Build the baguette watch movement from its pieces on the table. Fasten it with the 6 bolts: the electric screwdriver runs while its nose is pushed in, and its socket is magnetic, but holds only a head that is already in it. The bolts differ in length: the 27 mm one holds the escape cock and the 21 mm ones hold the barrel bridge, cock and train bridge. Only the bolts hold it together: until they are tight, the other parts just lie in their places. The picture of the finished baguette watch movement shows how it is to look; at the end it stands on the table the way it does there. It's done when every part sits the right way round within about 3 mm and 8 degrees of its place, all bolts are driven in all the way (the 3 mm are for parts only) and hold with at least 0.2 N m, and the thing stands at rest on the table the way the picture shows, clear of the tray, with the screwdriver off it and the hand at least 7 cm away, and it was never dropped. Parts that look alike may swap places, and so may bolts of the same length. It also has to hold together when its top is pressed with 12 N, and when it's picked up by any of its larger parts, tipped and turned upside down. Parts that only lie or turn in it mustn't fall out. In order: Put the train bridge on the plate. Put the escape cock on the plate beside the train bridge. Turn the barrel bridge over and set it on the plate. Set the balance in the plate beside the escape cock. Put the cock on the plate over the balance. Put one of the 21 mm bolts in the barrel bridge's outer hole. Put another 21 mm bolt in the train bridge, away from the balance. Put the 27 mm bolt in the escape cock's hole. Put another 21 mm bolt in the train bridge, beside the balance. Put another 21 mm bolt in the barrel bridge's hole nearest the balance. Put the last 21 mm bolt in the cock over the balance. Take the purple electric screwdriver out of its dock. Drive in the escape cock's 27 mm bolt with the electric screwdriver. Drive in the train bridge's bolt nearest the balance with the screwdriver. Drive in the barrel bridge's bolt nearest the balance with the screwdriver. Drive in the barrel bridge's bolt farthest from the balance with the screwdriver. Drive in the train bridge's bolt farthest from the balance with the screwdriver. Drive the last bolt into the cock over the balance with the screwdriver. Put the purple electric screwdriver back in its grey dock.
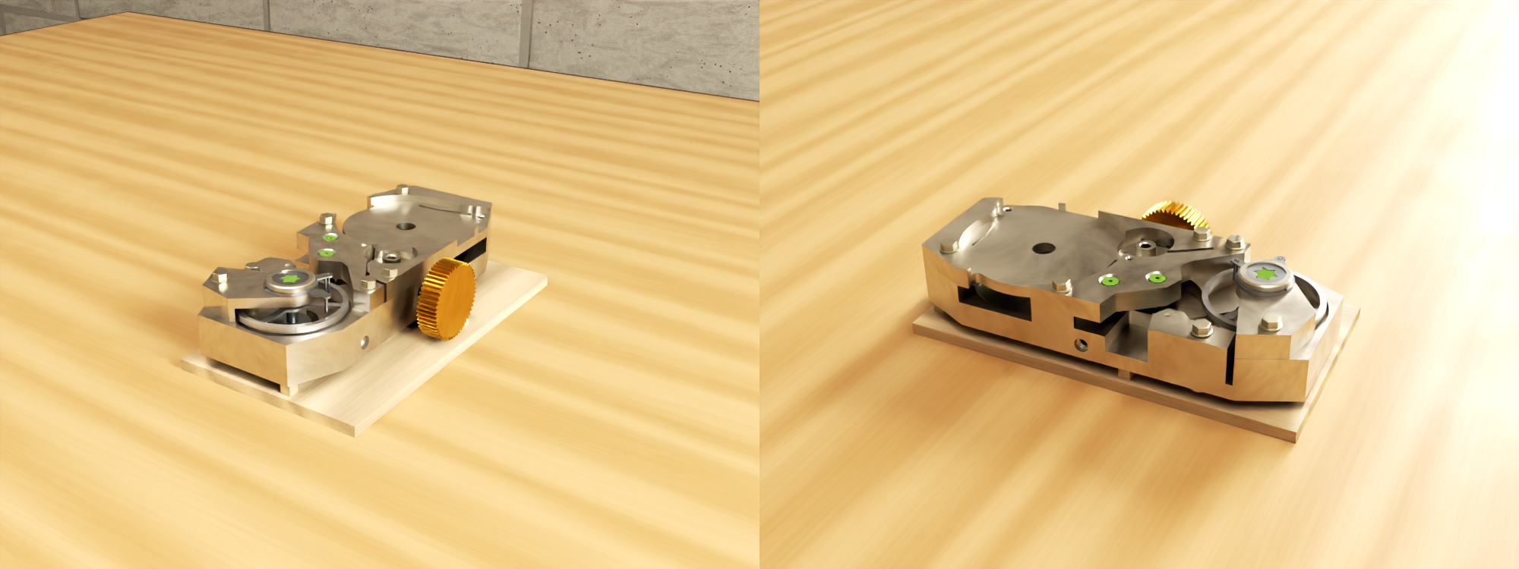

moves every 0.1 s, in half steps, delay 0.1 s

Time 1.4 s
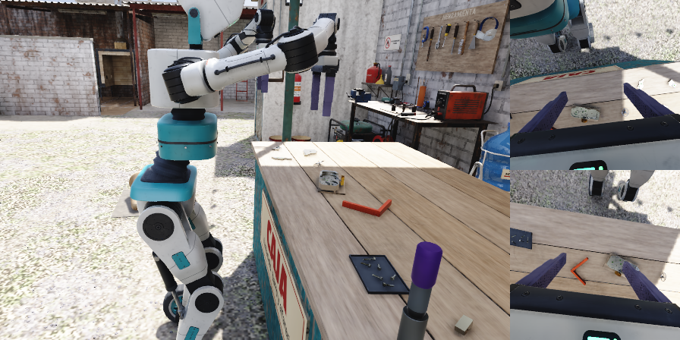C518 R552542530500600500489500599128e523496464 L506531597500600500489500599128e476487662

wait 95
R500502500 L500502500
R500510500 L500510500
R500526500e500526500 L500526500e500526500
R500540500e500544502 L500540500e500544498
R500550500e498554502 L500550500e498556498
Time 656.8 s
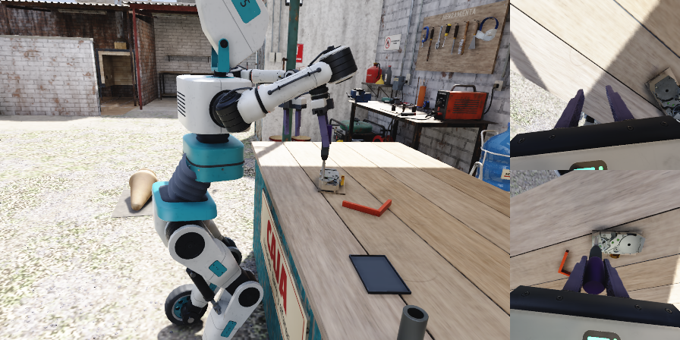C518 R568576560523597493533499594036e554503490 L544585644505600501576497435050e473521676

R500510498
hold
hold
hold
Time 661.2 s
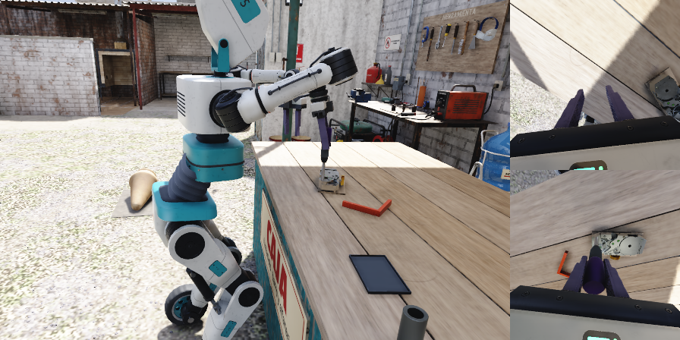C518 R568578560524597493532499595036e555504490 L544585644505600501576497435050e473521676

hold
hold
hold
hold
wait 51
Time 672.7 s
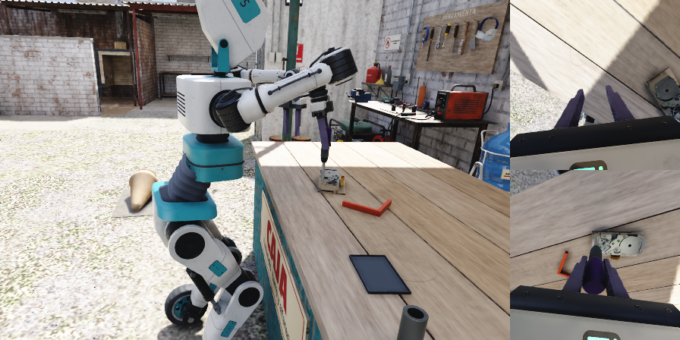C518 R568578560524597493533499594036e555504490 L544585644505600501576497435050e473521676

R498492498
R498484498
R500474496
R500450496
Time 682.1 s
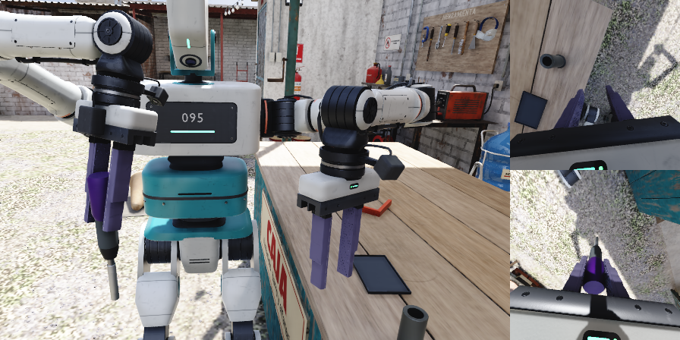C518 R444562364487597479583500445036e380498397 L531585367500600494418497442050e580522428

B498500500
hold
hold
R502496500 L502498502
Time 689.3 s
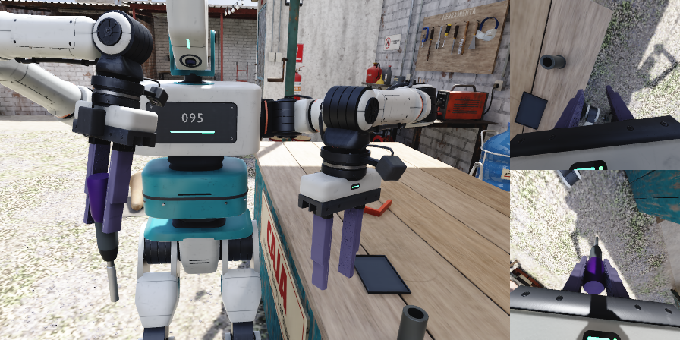C518 R444562363487597479583500445036e380498397 L532585367500600494418497443050e580522428

hold
hold
hold
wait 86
R502498502 B500500502
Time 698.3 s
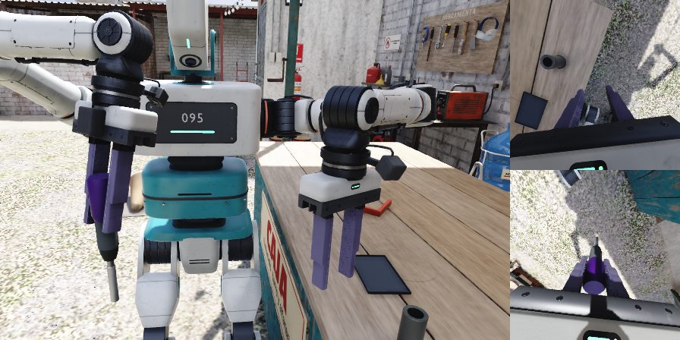C518 R444562363487597479583500445036e380498397 L532585367500600494418497442050e580522428

R506498500500498500500 L506500504500498500500 B499500509
R516498499500496500500 L517500511500496500500 B498500519
R528496499500494500500 L527500519500494500500 B497500529
R534496498500492500500 L529500523500492500500 B497500537
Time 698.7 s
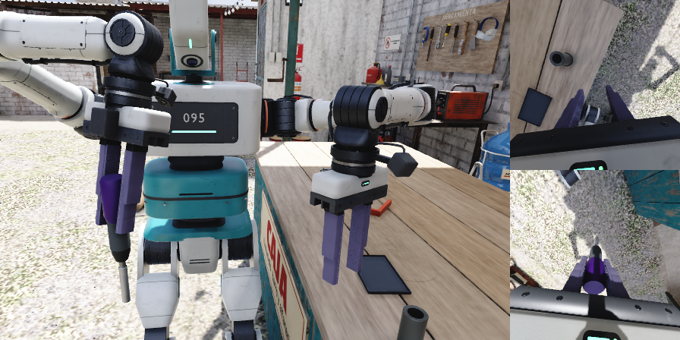C518 R451562363488597479587500450036e384498394 L538585372501600494422497438050e583522433

R534498500498492500500 L529500523500492500500 B496500546
R532498500498492500500 L527500525500492500500 B495500554
R530498503500492500500 L525498527500492500500 B495499561
R528498505500494500500 L521498525500494500500 B494499566
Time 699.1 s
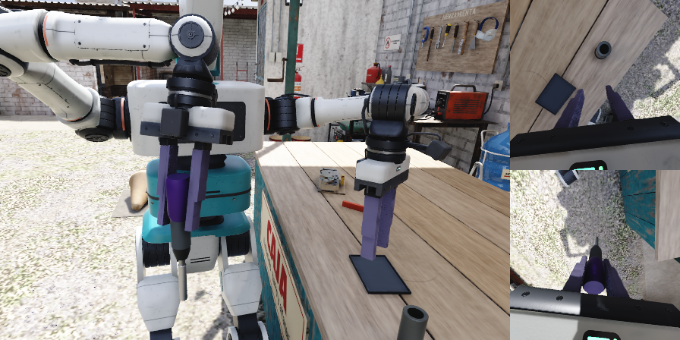C518 R475562366493597477595500469036e402498386 L559585393502600494437497423050e591524459

R522498505500494500500 L517500521500494500500 B494500571
R520498507 L515500521 B493500575
R518498507500496498500 L513500517500496500500 B493499578
R512498505500496498500 L507500514 B493499580
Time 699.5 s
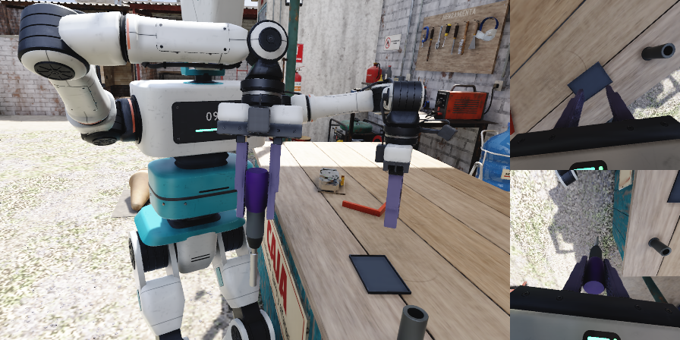C518 R504562377498597476600500495036e428499380 L578585425503600495459496409050e593525496

R506496504 L502500510502498500500 B493500580
R504498504498498500500 B493500578
R500498502 L500500500 B493499576
R494498496500502500500 L496498494 B494499573
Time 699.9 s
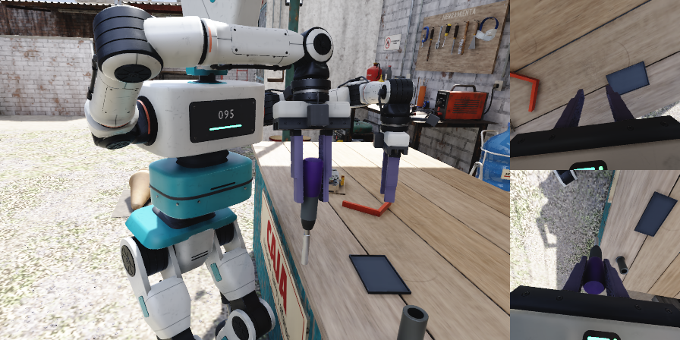C518 R528562395505597476598500521036e454499379 L588585460504600496484497401050e584525533

R490496493 L495498488500502500500 B494500568
R489498489500504500500 L499500484500504500500 B495500562
R487498487500504500500 L499502480500506500500 B495500556
R483498483500504500500 L497500474500506500500 B496500548
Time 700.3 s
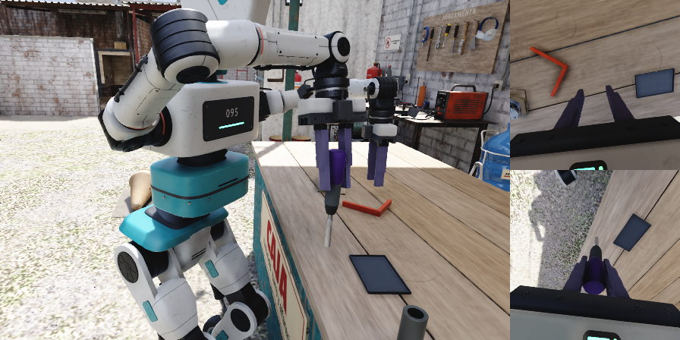C518 R542562411509597477592500538036e473499381 L588585486505600497502497400050e570525559

R481498481500506500500 L499500470500506500500 B496500540
R481498477500508500500 L500500466500506500500 B497500531
R481498475500508500500 L500498462500508500500 B498500521
R479498473502508500500e475494481 L500498460500508500500 B499500512
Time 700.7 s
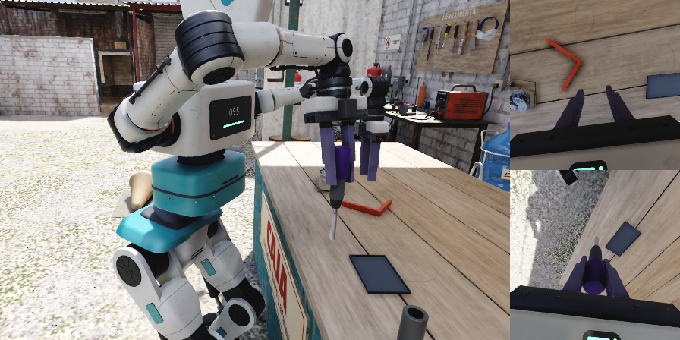C518 R545562418511597478590500544036e482499382 L587585495505600497508497400050e561524569

R477498473502508500500 L500500460500508498500
R481498477500508500500 L500500466500508498500
R485498483 L501500474500506500500
R492498492500504500500 L501500486
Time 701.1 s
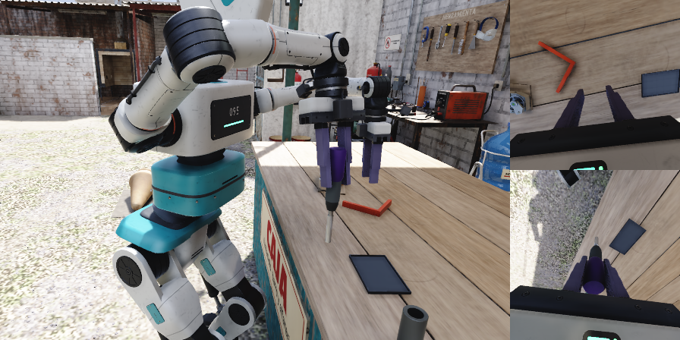C518 R541562414510597478592500540036e479498379 L587585489505600497503497400050e562523564

hold
hold
hold
hold
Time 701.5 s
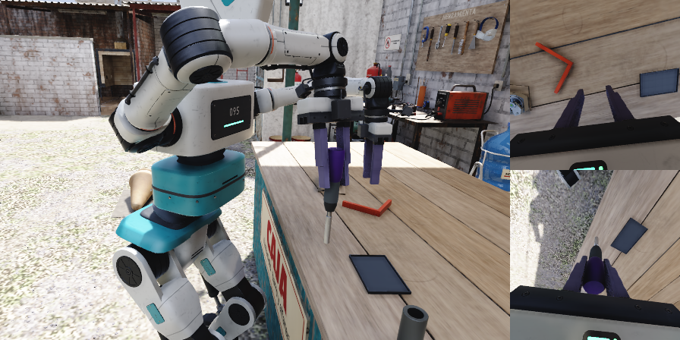C518 R541562413510597478592499539036e478498378 L587585488505600497503497400050e563523562

R500498500
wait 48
R500492500
R500474498
R505456490
R518444469
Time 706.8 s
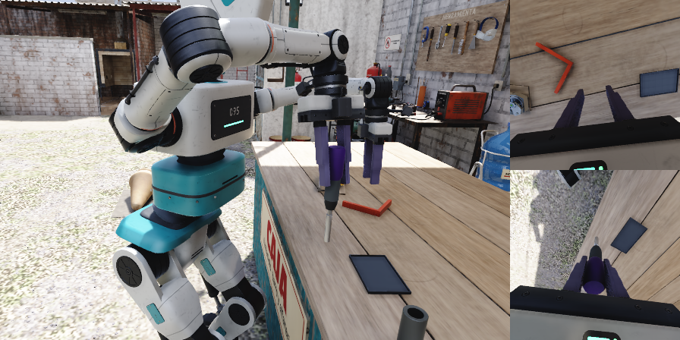C518 R541560413510597478592499539036e478498378 L587585488505600497503497400050e563523562

R531442446
R540450428
R546464418
R548482414
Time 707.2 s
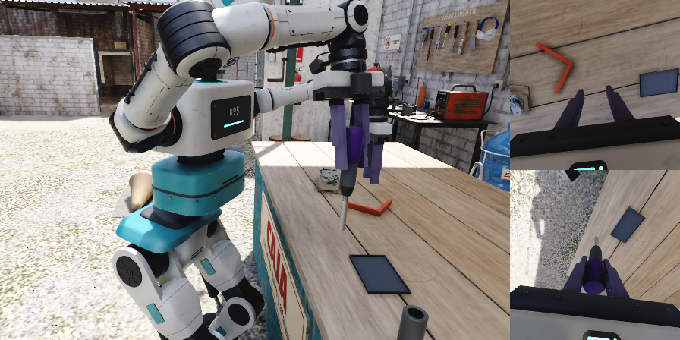C518 R547548402510597479592499539036e477497379 L587585488505600497503497400050e563523562

R550494411
R550502411
R550510413
R552522415
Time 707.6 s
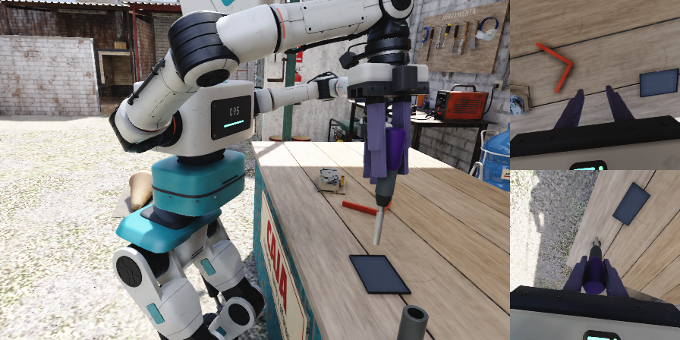C518 R558546383509597479592500539036e481500379 L587585488505600497503497400050e563523562

R548536422
R535554442
R520564465
R509554484e501518490
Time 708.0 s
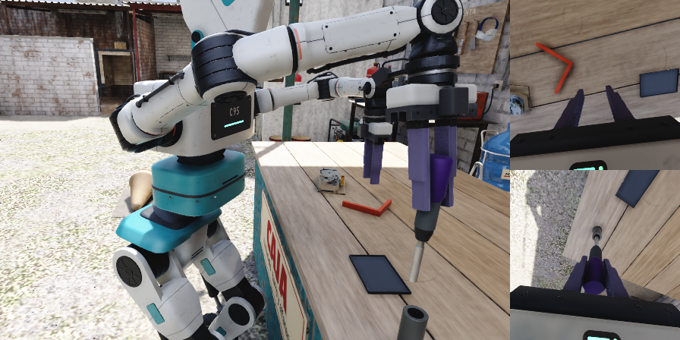C518 R567554367509597479592500539036e488507381 L587585488505600497503497400050e563523562

R504534496498500500500
R500514500
hold
hold
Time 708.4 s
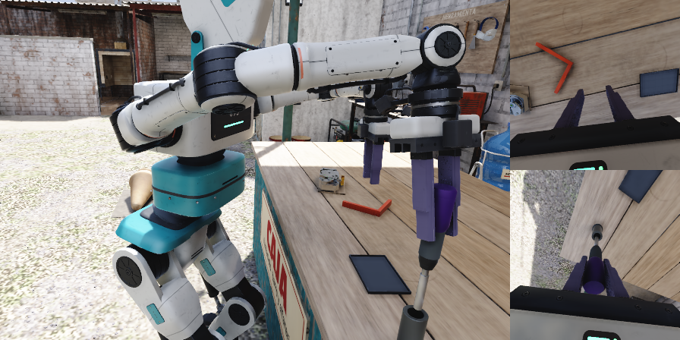C518 R568563364509597477592500539036e488510379 L587585488505600497503497400050e563523562

R500498502
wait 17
R500500502
R500506504
R500508504
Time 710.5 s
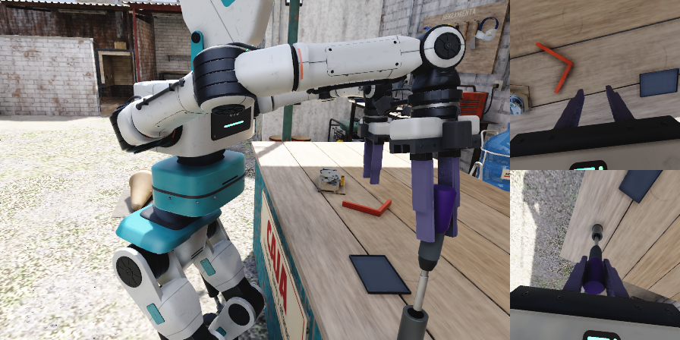C518 R568563364509597477592500539036e488510379 L587585488505600497503497400050e563523562

R500508502
R500512502
R500520502
R500530502
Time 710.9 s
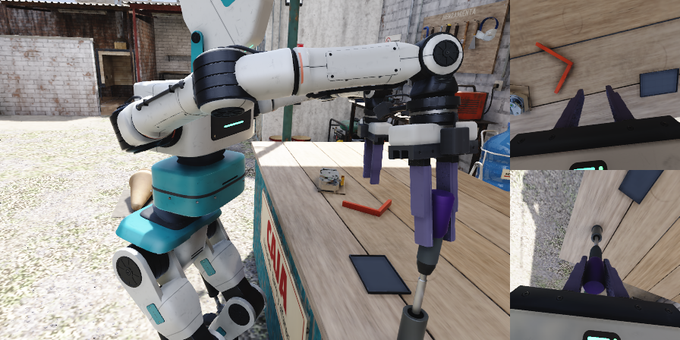C518 R568566365509597477592500539036e487511379 L587585488505600497503497400050e563523562

R498540502
R500548502
R500550502
R500544500
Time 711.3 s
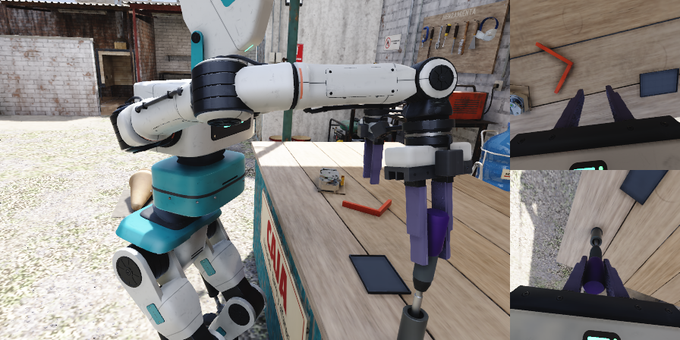C518 R568575365509597477592500539036e487514377 L587585488505600497503497400050e563523562

R498534498
R498518502
hold
hold
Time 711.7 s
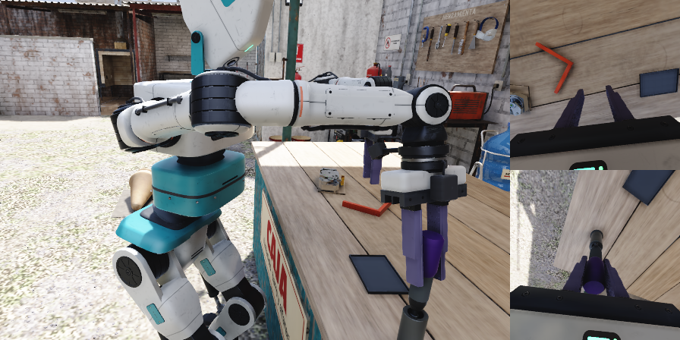C518 R568583365509597477592500539036e487518375 L587585488505600497503497400050e563523562

R500496500
hold
R500500500
R502504498
R500510496
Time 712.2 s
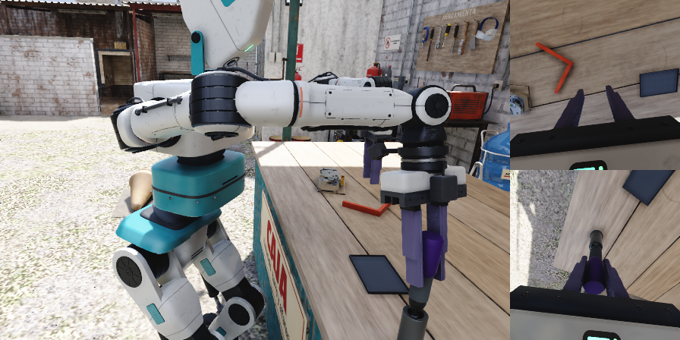C518 R568583365509597477592500539036e487518375 L587585488505600497503497400050e563523562

R500514498
R500514500
R498514500
R498508500
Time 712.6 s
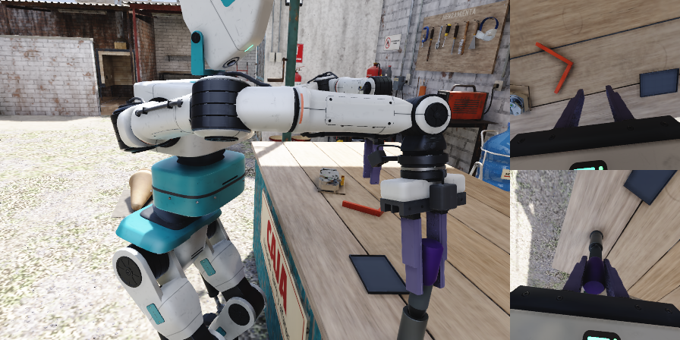C518 R569587365510597477592500539036e487519375 L587585488505600497503497400050e563523562

hold
R500498500
hold
hold
R500500500500500500522
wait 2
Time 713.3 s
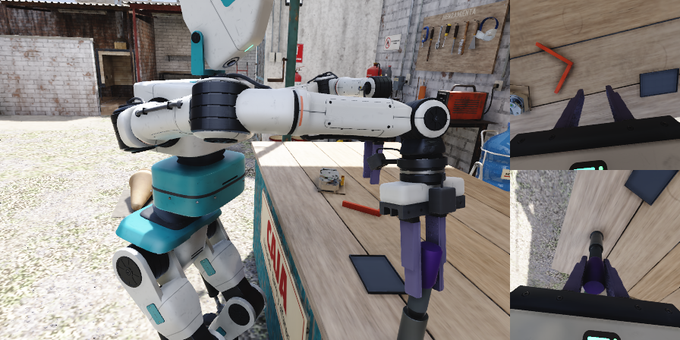C518 R568587365509597477592500539036e487520374 L587585488505600497503497400050e563523562

hold
hold
hold
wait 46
R500486500
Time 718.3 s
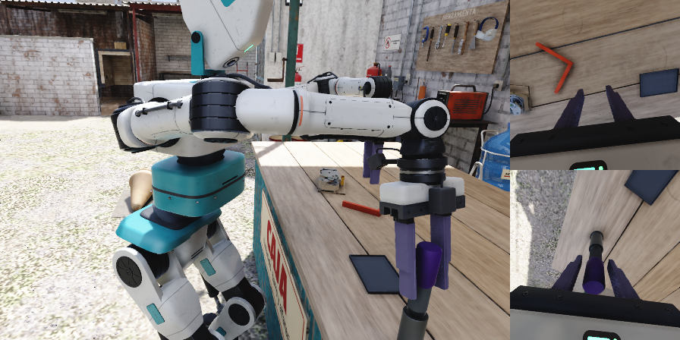C518 R568587365509597477592500539058e487520374 L587585488505600497503497400050e563523562

R500470500
R500448502
R500432502
R500418500
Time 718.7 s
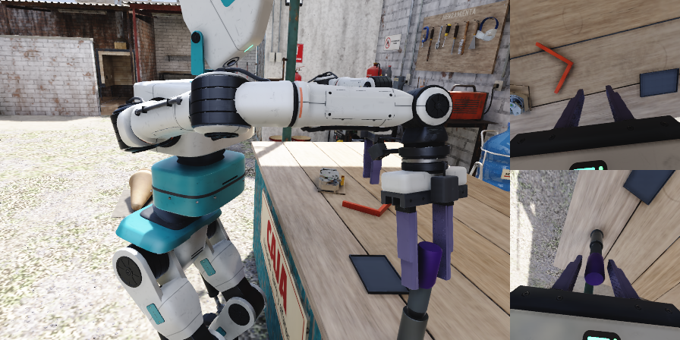C518 R568581365510597477592500539058e487517375 L587585488505600497503497400050e563523562

R498414496
R490422500
R478436509
R475458511
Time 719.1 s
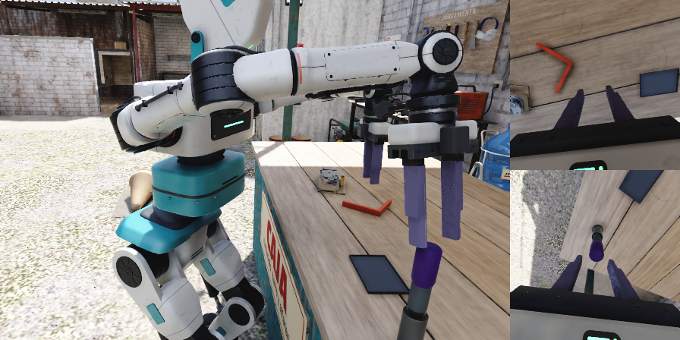C518 R567563365510597477592500539058e487510378 L587585488505600497503497400050e563523562

R479476511
R486490507
hold
hold
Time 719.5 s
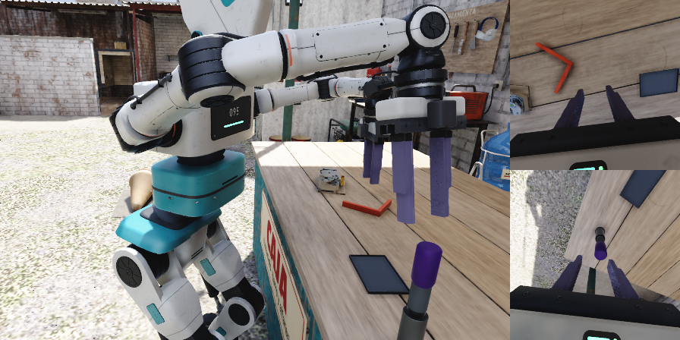C518 R563557367510597477592500539058e483507377 L587585488505600497503497400050e563523562

hold
hold
hold
hold
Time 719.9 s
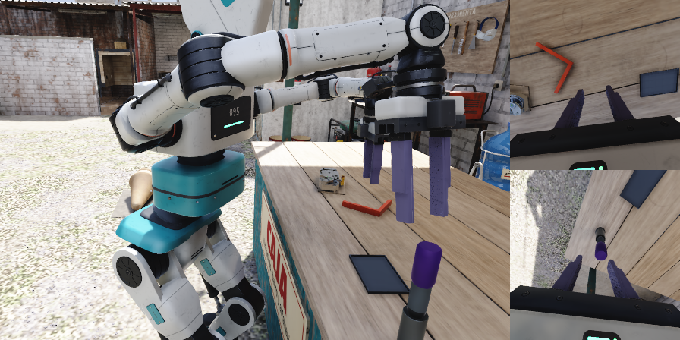C518 R563557367509597477592500539058e483507377 L587585488505600497503497400050e563523562

hold
hold
hold
hold
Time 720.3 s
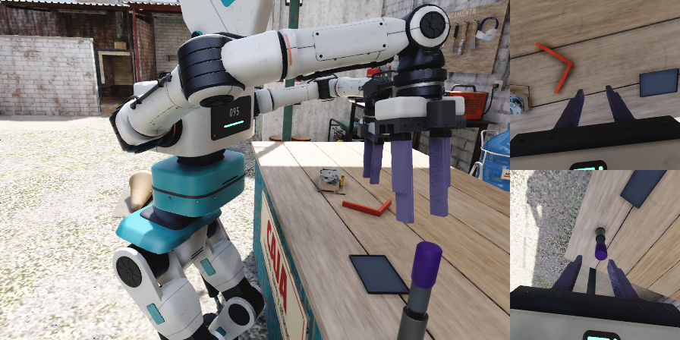C518 R563557367509597477592500539058e483507377 L587585488505600497503497400050e563523562

done
